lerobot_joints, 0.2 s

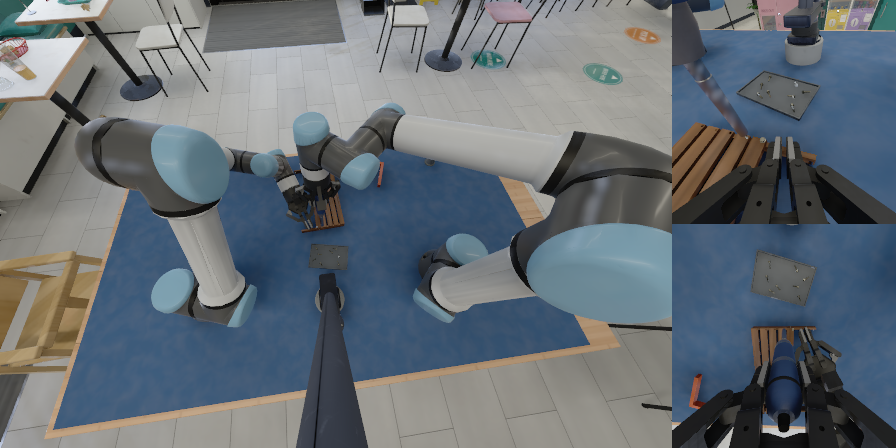R joints 45 -3 111 108 90 43, 283 -5 229, 0 0 -100, -5 100 0, 30. L joints 19 26 115 90 55 19, 299 53 42, -79 -33 -52, -34 94 -8, 5. Camera -99 -8 842, 43 -6 -90, -13 -99 0
{"right_j1.pos": 45.2, "right_j2.pos": -3.0, "right_j3.pos": 110.6, "right_j4.pos": 107.7, "right_j5.pos": 90.0, "right_j6.pos": 42.5, "right_grip.pos": 35, "left_j1.pos": 18.8, "left_j2.pos": 25.7, "left_j3.pos": 114.6, "left_j4.pos": 89.7, "left_j5.pos": 55.5, "left_j6.pos": 19.4, "left_grip.pos": 6}

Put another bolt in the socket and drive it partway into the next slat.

{"right_j1.pos": 45.2, "right_j2.pos": -3.0, "right_j3.pos": 110.6, "right_j4.pos": 107.7, "right_j5.pos": 90.0, "right_j6.pos": 42.5, "right_grip.pos": 0, "left_j1.pos": 18.9, "left_j2.pos": 25.8, "left_j3.pos": 114.9, "left_j4.pos": 90.7, "left_j5.pos": 55.6, "left_j6.pos": 19.5, "left_grip.pos": 9}
